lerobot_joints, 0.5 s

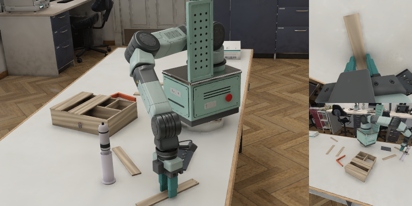R joints -102 83 54 76 -73 58 77, -376 406 16, 0 1 -100, 100 7 0, 34. Camera -1368 1002 772, 81 -46 -37, -51 -86 -5
{"j1.pos": -101.9, "j2.pos": 83.3, "j3.pos": 54.4, "j4.pos": 75.6, "j5.pos": -72.8, "j6.pos": 57.9, "j7.pos": 76.7, "grip.pos": 36}

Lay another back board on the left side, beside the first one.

{"j1.pos": -101.7, "j2.pos": 82.0, "j3.pos": 54.8, "j4.pos": 76.4, "j5.pos": -72.1, "j6.pos": 58.5, "j7.pos": 76.6, "grip.pos": 29}
